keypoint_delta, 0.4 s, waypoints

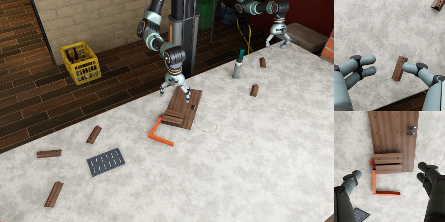R 39 822 930, 3 100 2, 96 -2 -29, 111, tips 0 -65 145, 12 63 147, -12 63 147. L 663 821 1368, 11 95 -29, -99 11 -4, 46, tips 0 32 130, 12 -31 131, -12 -31 131. Base. Camera 964, 0 70 71, 100 0 0

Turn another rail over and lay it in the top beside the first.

R500500500496500501504500498t500500500i500500500m500501500 L482587517473505586470519552t500500500i500500499m500500500 B500500500
